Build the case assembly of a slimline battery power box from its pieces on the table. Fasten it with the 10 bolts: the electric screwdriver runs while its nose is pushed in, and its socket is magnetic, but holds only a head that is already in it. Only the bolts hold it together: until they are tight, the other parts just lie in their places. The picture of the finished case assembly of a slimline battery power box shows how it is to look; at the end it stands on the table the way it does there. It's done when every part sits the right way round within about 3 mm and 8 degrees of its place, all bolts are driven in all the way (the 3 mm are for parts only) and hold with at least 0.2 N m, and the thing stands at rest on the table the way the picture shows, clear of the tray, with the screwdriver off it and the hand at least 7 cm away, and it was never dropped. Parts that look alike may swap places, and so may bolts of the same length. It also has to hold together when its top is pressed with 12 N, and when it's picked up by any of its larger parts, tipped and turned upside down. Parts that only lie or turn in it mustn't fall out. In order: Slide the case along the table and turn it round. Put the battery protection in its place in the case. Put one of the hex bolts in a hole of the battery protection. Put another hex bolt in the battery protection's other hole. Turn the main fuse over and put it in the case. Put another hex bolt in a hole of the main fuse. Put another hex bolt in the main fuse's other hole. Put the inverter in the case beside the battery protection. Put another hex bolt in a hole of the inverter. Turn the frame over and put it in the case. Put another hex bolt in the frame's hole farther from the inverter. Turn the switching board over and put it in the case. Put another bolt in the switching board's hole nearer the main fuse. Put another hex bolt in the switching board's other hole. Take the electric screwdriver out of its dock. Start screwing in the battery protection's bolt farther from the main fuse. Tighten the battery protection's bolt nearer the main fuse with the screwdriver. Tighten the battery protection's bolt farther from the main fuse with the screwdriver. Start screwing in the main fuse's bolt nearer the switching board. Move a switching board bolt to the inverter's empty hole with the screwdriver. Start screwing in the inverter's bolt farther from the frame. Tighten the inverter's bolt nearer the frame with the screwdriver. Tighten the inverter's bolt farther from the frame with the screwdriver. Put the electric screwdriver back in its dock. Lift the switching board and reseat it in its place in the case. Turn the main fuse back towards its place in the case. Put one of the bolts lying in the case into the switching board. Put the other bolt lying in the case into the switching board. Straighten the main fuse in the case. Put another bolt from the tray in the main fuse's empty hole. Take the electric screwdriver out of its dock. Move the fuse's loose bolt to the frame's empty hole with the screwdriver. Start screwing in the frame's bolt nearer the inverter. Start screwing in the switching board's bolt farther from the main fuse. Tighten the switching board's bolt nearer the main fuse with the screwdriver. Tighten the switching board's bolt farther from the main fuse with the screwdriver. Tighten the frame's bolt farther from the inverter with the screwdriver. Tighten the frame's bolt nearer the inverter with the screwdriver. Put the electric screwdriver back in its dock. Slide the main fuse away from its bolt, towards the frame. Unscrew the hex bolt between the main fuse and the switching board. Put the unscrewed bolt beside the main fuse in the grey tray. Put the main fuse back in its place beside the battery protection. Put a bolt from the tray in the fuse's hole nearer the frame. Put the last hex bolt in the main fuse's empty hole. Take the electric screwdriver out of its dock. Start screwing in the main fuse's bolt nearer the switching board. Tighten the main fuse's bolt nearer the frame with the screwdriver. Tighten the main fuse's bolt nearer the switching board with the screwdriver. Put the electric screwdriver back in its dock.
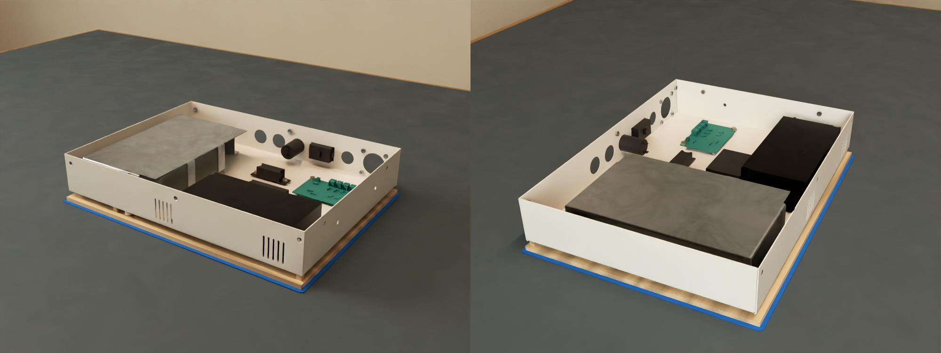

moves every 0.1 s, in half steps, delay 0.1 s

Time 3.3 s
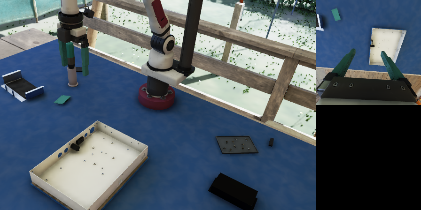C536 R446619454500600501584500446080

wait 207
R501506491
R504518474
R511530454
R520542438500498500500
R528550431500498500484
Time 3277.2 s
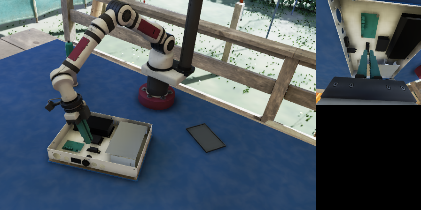C536 R458681437528596499520495598006

R485530504507500497500
R492528501503500500500
R497524500
R500514500
hold
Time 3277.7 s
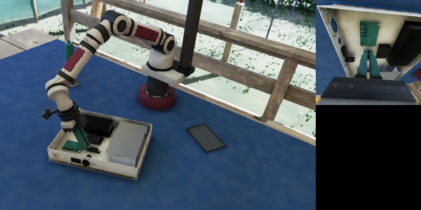C536 R455688438529596503520490598006

hold
R500500500
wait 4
R500502500
R501504498
R500506497
R500504497
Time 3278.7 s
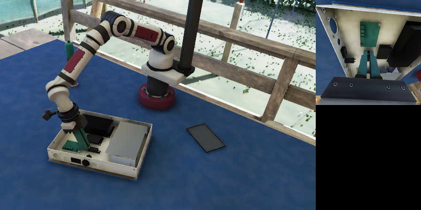C536 R455689438529596503520491597006

R500500500
hold
hold
hold
hold
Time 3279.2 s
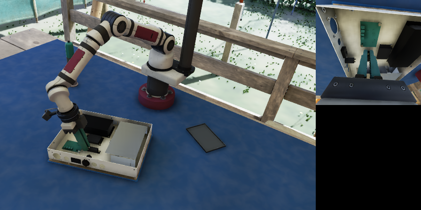C536 R455689437529596503520491598006

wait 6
R501498498
hold
hold
R501502498
R503504500
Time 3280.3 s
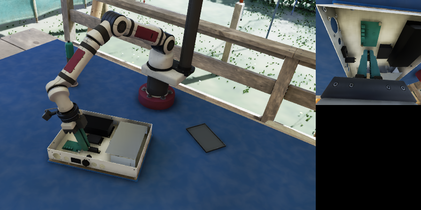C536 R455689437529596503520491598006

R500504500
hold
hold
R500504500502500501500
hold
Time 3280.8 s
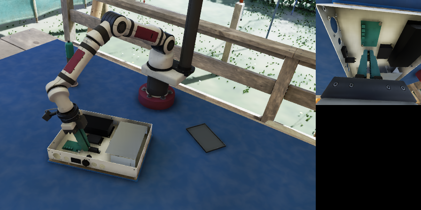C536 R456689437529596503520491597006

hold
hold
hold
hold
hold
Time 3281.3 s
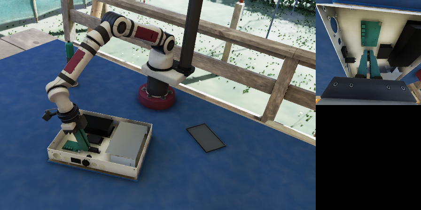C536 R456689437529596504520490597006

R500502500
R500498500
hold
R503498500
R503502500
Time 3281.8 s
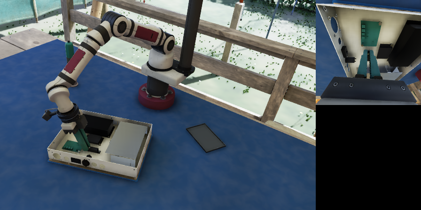C536 R456689437529596504520490597006

R500504500
R499504502
hold
hold
hold
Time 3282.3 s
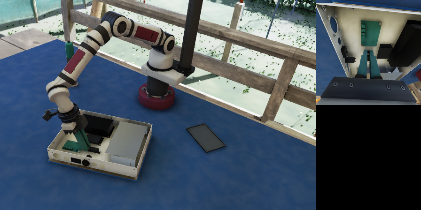C536 R456689437529596504520490597006

hold
hold
hold
hold
R500502500
R500496500
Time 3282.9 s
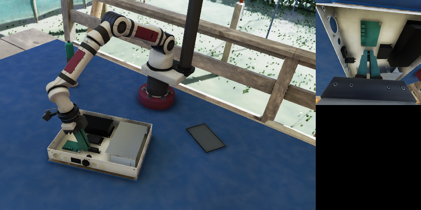C536 R456689437529596504520490597006

R502494501
hold
R502502501
R500504500
R500504500
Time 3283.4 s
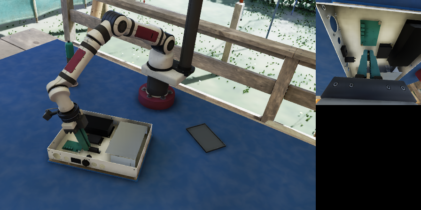C536 R456689437529596504520490597006

hold
hold
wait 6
R500498500
hold
hold
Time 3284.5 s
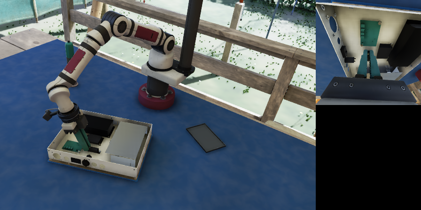C536 R456689437529596504520490597006

hold
R501504498
hold
hold
R500502500
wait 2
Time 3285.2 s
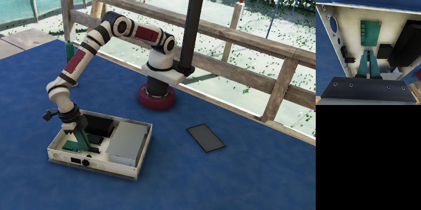C536 R456689437529596504520490597006

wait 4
R501498498
R501496498
R501496498
hold
R500502500
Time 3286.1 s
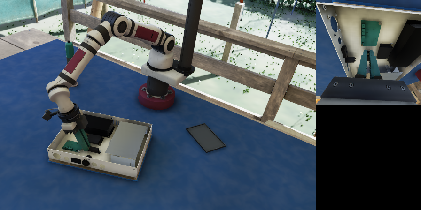C536 R456688437529596504520490597006

R502506501
hold
hold
R501500498
hold
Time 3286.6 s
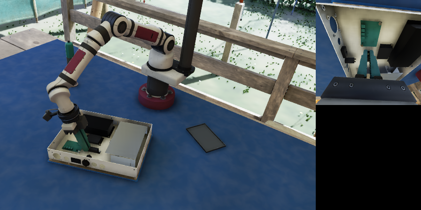C536 R456689437529596504520490597006

hold
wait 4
R500500500
R498500499
R497500500
hold
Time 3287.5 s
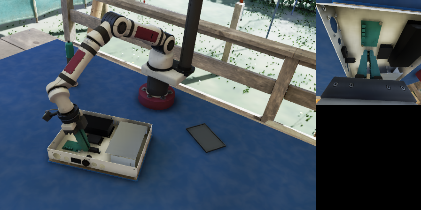C536 R456689437529596504520490597006

R499500502
R499500502
R498500503
hold
hold
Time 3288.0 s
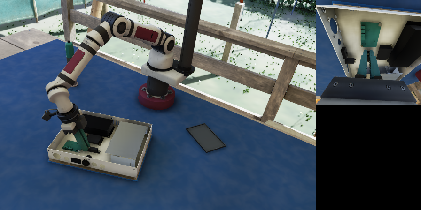C536 R455689437529596504520490597006

hold
hold
hold
hold
hold
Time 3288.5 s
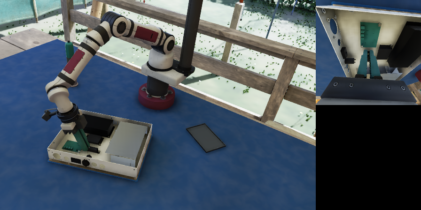C536 R455689438529596504520490597006

hold
hold
R500502500
R500504500
R500506500
R500506500
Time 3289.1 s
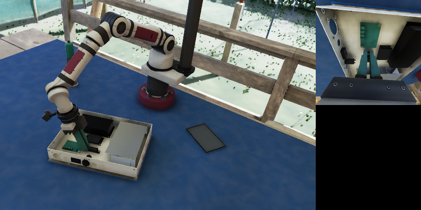C536 R455690438529596504520490597006

hold
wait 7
R500504503
R502504504
hold
hold
